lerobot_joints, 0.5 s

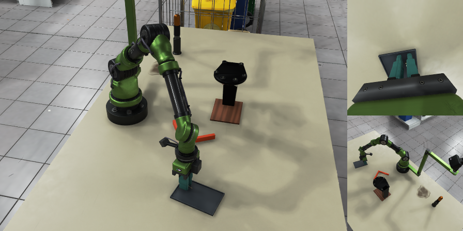R joints 38 42 -12 93 -3 54 -54, 318 -340 16, 0 0 -100, 26 96 0, 14. Camera 465 -1109 898, -19 77 -61, 97 23 -1
{"j1.pos": 37.9, "j2.pos": 41.8, "j3.pos": -12.4, "j4.pos": 93.3, "j5.pos": -2.9, "j6.pos": 53.6, "j7.pos": -53.9, "grip.pos": 15}

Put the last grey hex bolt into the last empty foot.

{"j1.pos": 37.9, "j2.pos": 41.8, "j3.pos": -12.4, "j4.pos": 93.3, "j5.pos": -2.9, "j6.pos": 53.6, "j7.pos": -53.9, "grip.pos": 11}
